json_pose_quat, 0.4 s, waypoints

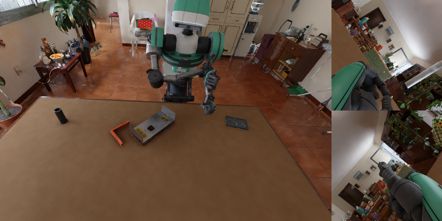R 493 153 1121, 80 59 8, 58 -81 13, 0, tips 67 94 80, 22 37 69, 5 32 58, -11 30 55, -28 36 68. L 449 107 903, 54 -82 21, -83 -56 -7, 0, tips 17 -40 106, 19 -52 108, 7 -43 70, -10 -41 63, -21 -40 57. Base. Camera 1157 -175 1515, -74 5 -68, 1 100 7
{"right": {"position": [0.493, 0.153, 1.121], "rotation": [0.184, -0.628, -0.251, -0.713], "gripper": 0.000, "thumb": [0.067, 0.094, 0.080], "index": [0.022, 0.037, 0.069], "middle": [0.005, 0.032, 0.058], "ring": [-0.011, 0.030, 0.055], "little": [-0.028, 0.036, 0.068]}, "left": {"position": [0.449, 0.107, 0.903], "rotation": [0.345, 0.541, -0.319, 0.697], "gripper": 0.000, "thumb": [0.017, -0.040, 0.106], "index": [0.019, -0.052, 0.108], "middle": [0.007, -0.043, 0.070], "ring": [-0.010, -0.041, 0.063], "little": [-0.021, -0.040, 0.057]}, "base": [0.000, 0.000, 0.000]}

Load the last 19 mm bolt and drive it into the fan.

{"right": {"position": [0.492, 0.153, 1.105], "rotation": [0.183, -0.630, -0.250, -0.712], "thumb": [0.064, 0.095, 0.080], "index": [0.022, 0.038, 0.065], "middle": [0.005, 0.035, 0.057], "ring": [-0.011, 0.032, 0.052], "little": [-0.028, 0.037, 0.065]}, "left": {"position": [0.449, 0.108, 0.903], "rotation": [0.347, 0.546, -0.317, 0.694], "thumb": [0.018, -0.041, 0.105], "index": [0.019, -0.050, 0.107], "middle": [0.006, -0.043, 0.070], "ring": [-0.010, -0.041, 0.062], "little": [-0.021, -0.040, 0.056]}}
